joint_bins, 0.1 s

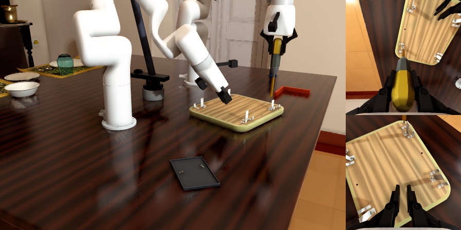R joints 144 42 -101 160 111 39 -93, 378 -107 94, 40 42 -81, 72 -69 -1, 14. L joints 23 13 11 95 -3 72 -58, 519 37 261, 0 -1 -100, -100 4 0, 31. Camera 766 -1201 454, -45 82 -35, 88 48 0

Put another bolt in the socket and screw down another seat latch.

120 129 138 127 137 129 122 40 128 128 128 129 128 127 128 0
